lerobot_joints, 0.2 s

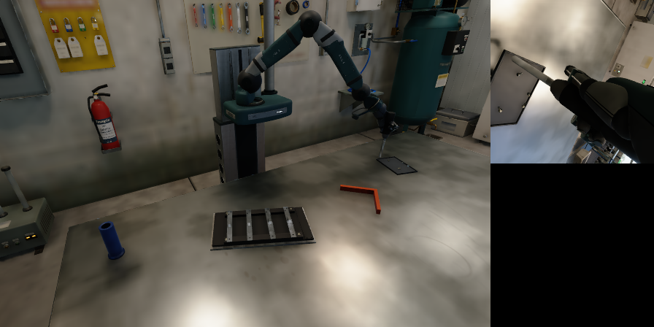R joints -50 43 102 -15 -91, 509 483 152, 85 8 -52, -32 86 -40, 0, tips 66 96 79, 21 41 80, 6 35 72. Torso joints 645. Base. Camera 1212 -543 600, -81 35 -47, 42 91 -5
{"j1.pos": -50.1, "j2.pos": 43.4, "j3.pos": 102.1, "j4.pos": -14.5, "j5.pos": -90.7, "grip.pos": 0, "thumb_x.pos": 66.0, "thumb_y.pos": 95.8, "thumb_z.pos": 79.0, "index_x.pos": 21.4, "index_y.pos": 40.6, "index_z.pos": 80.2, "middle_x.pos": 5.7, "middle_y.pos": 35.2, "middle_z.pos": 71.6, "t1.pos": 645.4, "forward.pos": 0.0, "left.pos": 0.0, "turn_left.pos": 0.0}

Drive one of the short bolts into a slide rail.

{"j1.pos": -49.5, "j2.pos": 45.2, "j3.pos": 99.3, "j4.pos": -14.6, "j5.pos": -89.2, "grip.pos": 0, "thumb_x.pos": 64.5, "thumb_y.pos": 95.2, "thumb_z.pos": 80.3, "index_x.pos": 21.5, "index_y.pos": 39.4, "index_z.pos": 73.8, "middle_x.pos": 5.6, "middle_y.pos": 37.8, "middle_z.pos": 63.1, "t1.pos": 645.5, "forward.pos": 0.0, "left.pos": 0.0, "turn_left.pos": 0.0}
